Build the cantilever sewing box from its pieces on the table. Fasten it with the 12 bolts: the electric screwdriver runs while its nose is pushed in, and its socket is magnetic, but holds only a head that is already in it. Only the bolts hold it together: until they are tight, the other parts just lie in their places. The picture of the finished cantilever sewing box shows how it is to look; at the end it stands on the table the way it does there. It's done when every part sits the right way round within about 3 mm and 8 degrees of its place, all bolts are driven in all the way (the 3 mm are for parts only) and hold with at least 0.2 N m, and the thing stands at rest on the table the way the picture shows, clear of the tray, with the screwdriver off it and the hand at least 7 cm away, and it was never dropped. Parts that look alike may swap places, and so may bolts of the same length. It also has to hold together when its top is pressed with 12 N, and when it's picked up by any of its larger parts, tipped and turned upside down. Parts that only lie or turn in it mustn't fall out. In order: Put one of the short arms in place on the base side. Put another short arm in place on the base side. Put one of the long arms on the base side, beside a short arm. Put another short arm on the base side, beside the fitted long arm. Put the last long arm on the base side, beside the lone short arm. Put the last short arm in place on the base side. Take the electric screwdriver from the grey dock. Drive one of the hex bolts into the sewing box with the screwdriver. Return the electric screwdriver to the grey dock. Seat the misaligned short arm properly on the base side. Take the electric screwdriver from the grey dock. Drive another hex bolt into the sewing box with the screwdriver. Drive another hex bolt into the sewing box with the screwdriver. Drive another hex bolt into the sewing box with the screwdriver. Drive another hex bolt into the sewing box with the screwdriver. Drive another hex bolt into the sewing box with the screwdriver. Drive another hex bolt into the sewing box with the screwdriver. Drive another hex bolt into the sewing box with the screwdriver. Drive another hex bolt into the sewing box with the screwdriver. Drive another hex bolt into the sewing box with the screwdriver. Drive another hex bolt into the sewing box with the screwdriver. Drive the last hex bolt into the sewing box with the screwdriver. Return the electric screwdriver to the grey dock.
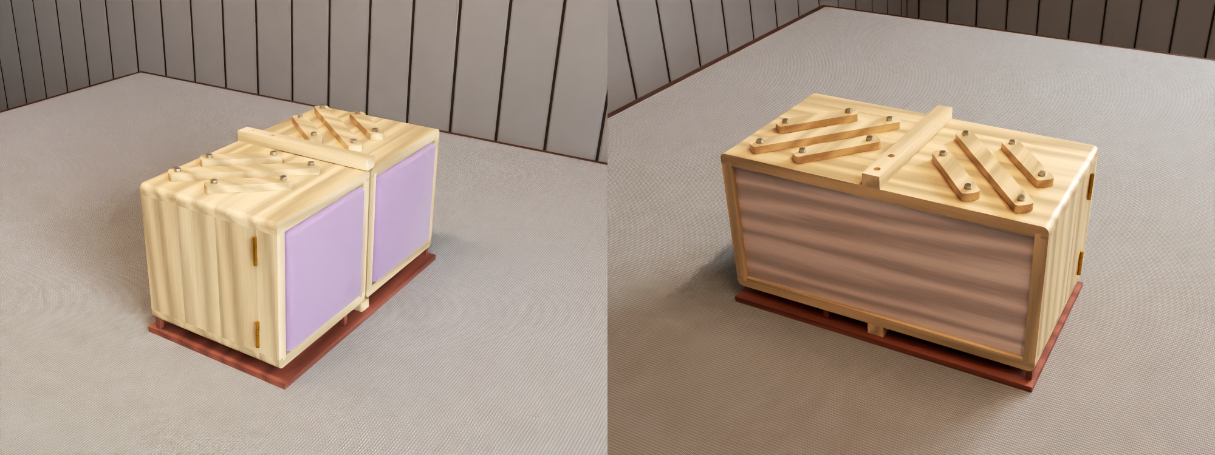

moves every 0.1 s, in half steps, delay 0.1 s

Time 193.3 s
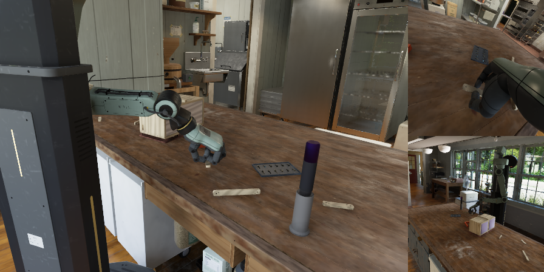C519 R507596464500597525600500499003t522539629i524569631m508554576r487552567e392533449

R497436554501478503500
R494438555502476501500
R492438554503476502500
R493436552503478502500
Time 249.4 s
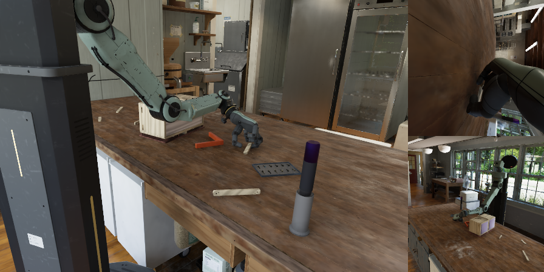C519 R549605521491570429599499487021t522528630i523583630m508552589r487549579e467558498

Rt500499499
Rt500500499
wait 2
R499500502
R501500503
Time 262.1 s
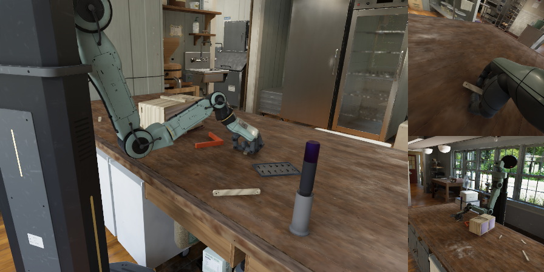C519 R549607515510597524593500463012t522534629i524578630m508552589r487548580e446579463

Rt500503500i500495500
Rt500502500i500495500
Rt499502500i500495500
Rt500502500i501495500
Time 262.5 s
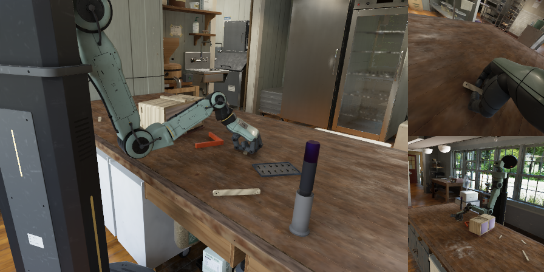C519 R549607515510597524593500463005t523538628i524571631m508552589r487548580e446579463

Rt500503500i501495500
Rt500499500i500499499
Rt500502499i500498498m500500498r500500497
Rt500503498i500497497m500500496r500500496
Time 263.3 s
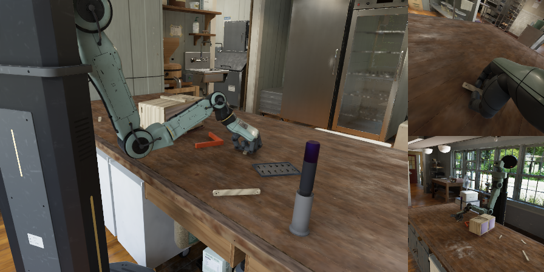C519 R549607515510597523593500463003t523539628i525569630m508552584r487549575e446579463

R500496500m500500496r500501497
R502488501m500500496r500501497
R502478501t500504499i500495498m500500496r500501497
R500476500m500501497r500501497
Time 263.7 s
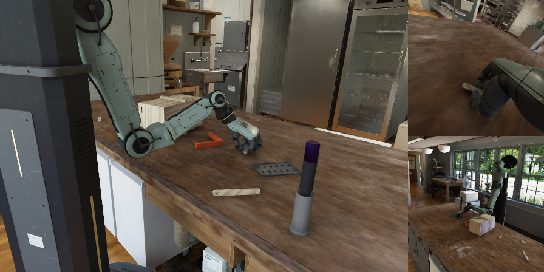C519 R549605515510597524593500463002t522539628i525569630m508552579r487550571e446579464

R500478500i501495498
R500486500m500502499r500501498
Rm500501499r499502499
hold
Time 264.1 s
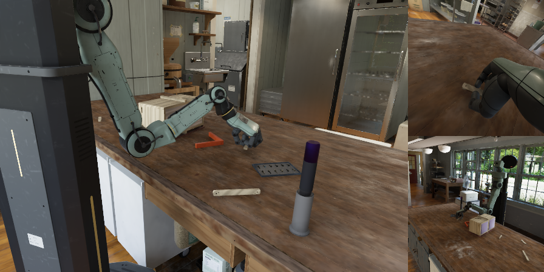C519 R549602515510597523593500463003t522539628i525569631m508554576r487551568e447579464

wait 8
Rt501505499
hold
hold
Rt501504498
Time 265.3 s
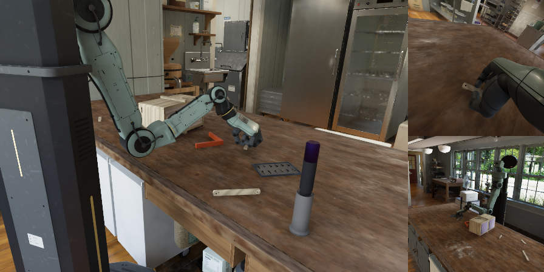C519 R549602515510597524593500463003t523539629i525569631m508554576r486552568e447579464

hold
hold
hold
hold
hold
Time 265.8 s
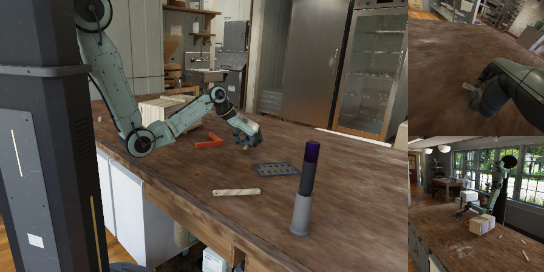C519 R549602515510597524593500463003t523539629i525569631m508554576r486552568e447579464

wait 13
R500498500
R500488500e502486501
R500474500e502472501
R500462500e502458501
R500452500e500450500
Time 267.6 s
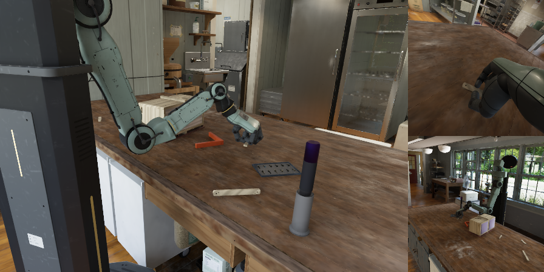C519 R549598515510597523593500463003t523539629i525569631m508554576r486552568e447576464

R500442500e500440500
R500438500e500432500
R500438500e498424499
R500440500e495420497
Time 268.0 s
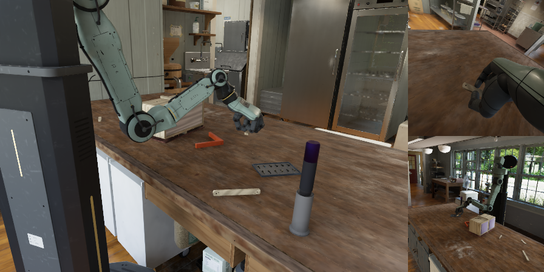C519 R549584515510597524593499463003t523539629i525569631m508554576r486552568e448566465

R500446500e492418495
R500456500e490422494
R499468502e488432493
R499482502e490448494
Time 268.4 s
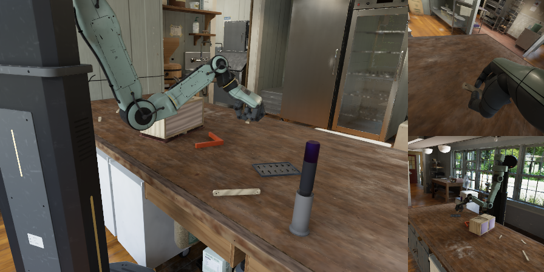C519 R549573515510597524593500463003t523539629i525569631m508554576r486552568e449555465

Re492466495
hold
hold
hold
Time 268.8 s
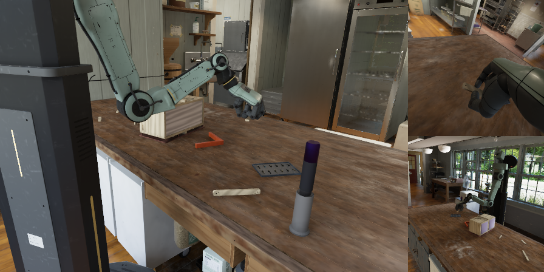C519 R549572515510597523593500463003t523539629i525569631m508554576r486552568e447549464

hold
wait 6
R498498499
R493492500
R483484504500498500500
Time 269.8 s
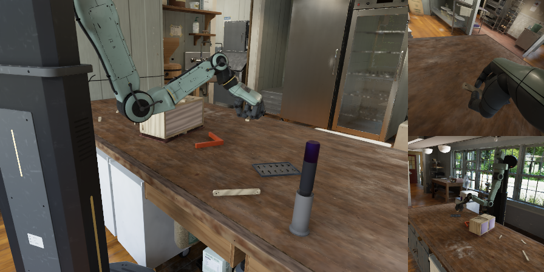C519 R549572515510597524593500463003t523539629i525569631m508554576r486552568e447549464

R466468509500494500500
R451456514501490503500
R439452518501488503500
R432458521502488501500
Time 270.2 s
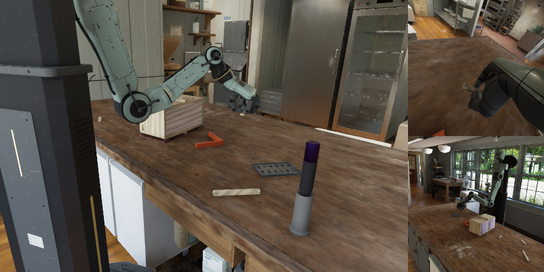C519 R542565517509597524594500467003t523539629i525569631m508554576r486552568e445550464

R427472523502486501500
R423486525502486504500
R420496526502486504500
R419500525502484504500
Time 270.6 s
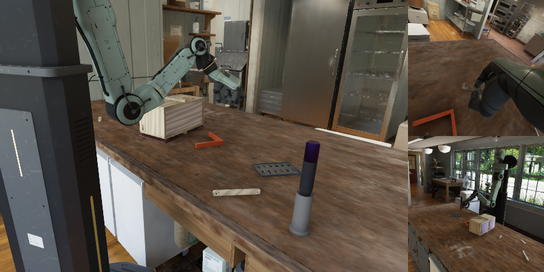C519 R526559522506596526597501476003t523539629i525569631m508554576r486552568e438551462

R417500524502484504500
R415500523502484504500
R414500524502484504500
R413496526501484503500
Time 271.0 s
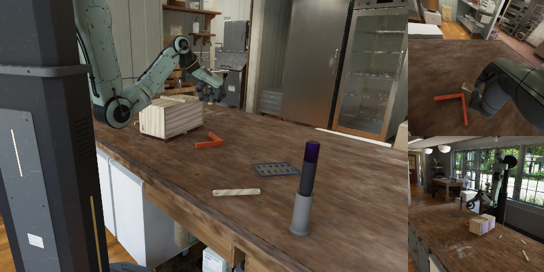C519 R508558528501596528599502487003t523539629i525569631m508554576r486552568e430553457

R413496526501484503500
R414500524501484506500
R416500525501484506500
R418502526502484504500
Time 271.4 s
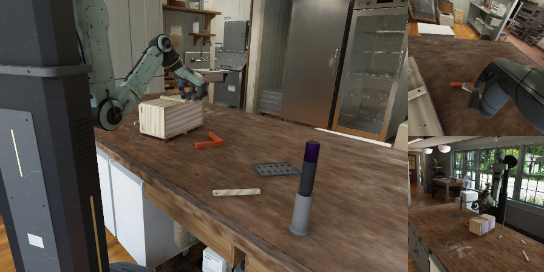C519 R489557533497596529600503499003t523539629i525569631m508554576r486552568e425553453

R418502526502484504500
R418504526501484506500
R418502526502484504500
R420500526502484504500
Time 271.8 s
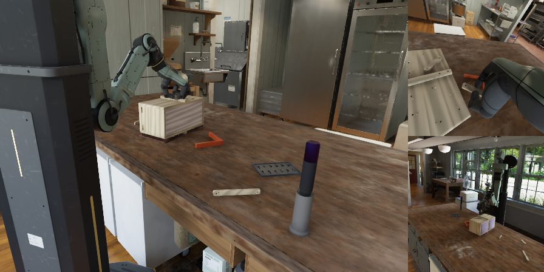C519 R470558539492595529599505510003t523539629i525569631m508554576r486552568e422554449

R421500524501484506500
R428502521501486506500
R457502513501492503500
R485500505
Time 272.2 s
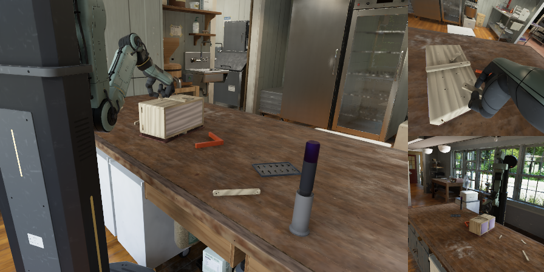C519 R453558544487595529598507521003t523539629i525569631m508554576r486552568e422554448

hold
hold
hold
hold
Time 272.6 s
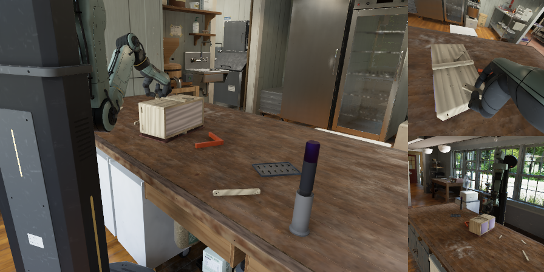C519 R451558545486595529597507522003t523539629i525569631m508554576r486552568e422554448

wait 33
R499502502
R497504508i501496498m500500501r500499501
R496508518
R494512529500498500500t500503499m500499502
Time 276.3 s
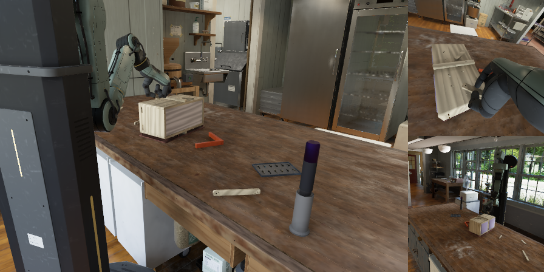C519 R451559546486595529597507522003t523539628i525569631m508554576r486552568e422554449

R490514534i500496498r501499501
R488514535m500499502
R490514527r500500502
R495514520r500500501
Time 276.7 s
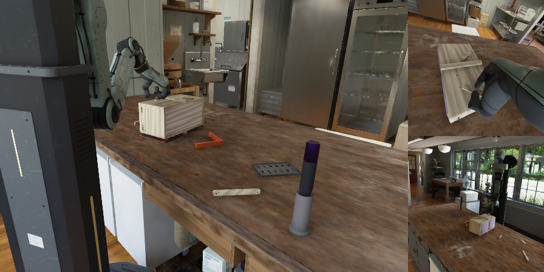C519 R449562553486595528597507523003t523539629i524569631m508553578r487550569e422553453

R497512512i501497499m500500501r500500501
R500506507
R501502503
Ri500497498
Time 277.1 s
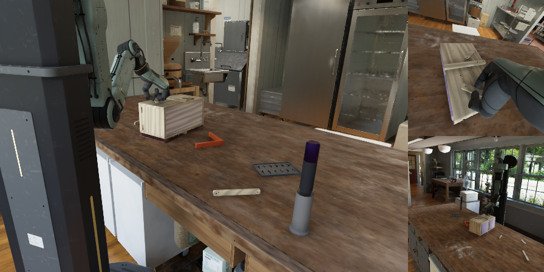C519 R448564556486595528597507523002t523539629i525568631m508553579r487551570e422553455

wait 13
Rr500500501
hold
hold
hold
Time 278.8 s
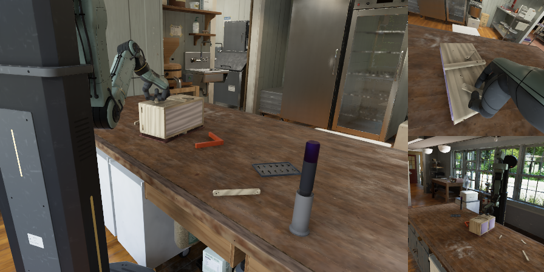C519 R448564556486595529597507523003t523539629i524569631m508553579r487551571e422553455

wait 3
R500504500
R500510500e500510500
R500508500
hold
hold
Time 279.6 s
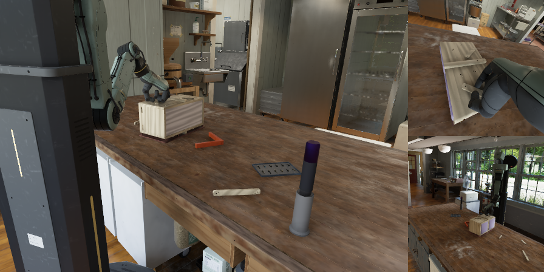C519 R448565556486595528597507523003t523539629i524569631m508553579r487551571e422555455

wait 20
Rt500502499i500498499
Rt500501500i500499500
Rt500499500i500501500
hold
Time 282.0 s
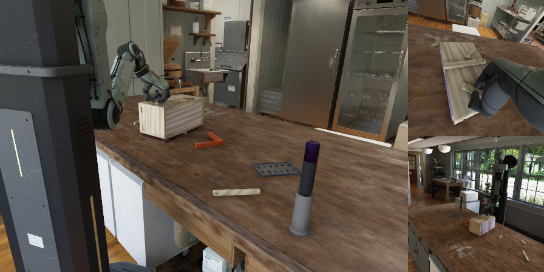C519 R448565556486595529597507523003t523539629i524569631m508553579r487551571e422555455

Rt500498500i500502500
Rt500496500i499506500m500500504r500499503
Rt499497500i499506500m500500507r500498505
Rt499500500m500500507r500499506
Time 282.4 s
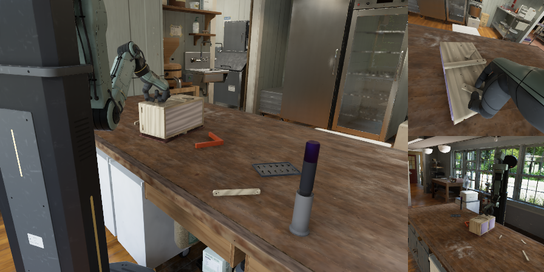C519 R448565556486595529597507523006t523537629i524571631m508553580r487550572e422555455

Rm499500505r500499505
Rm499500503
Rt500501500m500500502
Rr500500501
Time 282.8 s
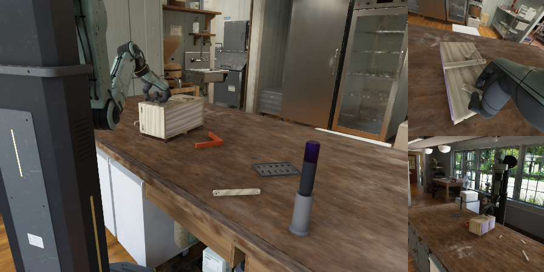C519 R448565556486595529597507523008t522537629i523576631m508552588r487548579e422555455

R500498500m500500501
R500494500
R498490499
R494488499
R487488499
